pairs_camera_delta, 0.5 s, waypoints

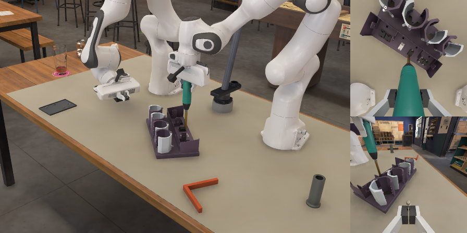R -216 -82 1809, 57 58 -59, -81 24 -54, 2. L 50 -119 1682, -3 89 46, -72 -34 61, 36. Camera 888, 4 -89 -46

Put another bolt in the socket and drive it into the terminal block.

R: position x=+0 y=+0 z=+0 grip=-1 | L: position x=+1 y=-1 z=+1 rotation rx=+0.0 ry=+0.0 rz=+0.1 grip=-10
